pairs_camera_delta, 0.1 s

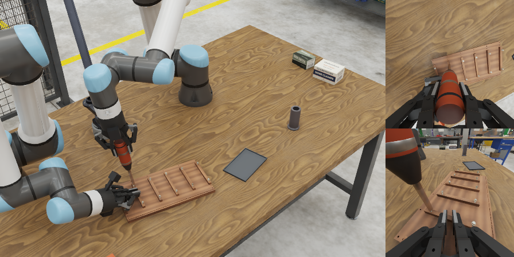R -198 213 1495, 65 -7 75, 70 43 -57, 10. L -224 64 1438, 15 75 64, 97 -23 5, 38. Camera 1140, -2 -78 -63

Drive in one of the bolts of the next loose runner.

R: position x=+0 y=+2 z=+2 rotation rx=-0.1 ry=-0.4 rz=+0.4 grip=+1 | L: position x=+13 y=-1 z=+1 rotation rx=-0.8 ry=-2.6 rz=+3.3 grip=-38
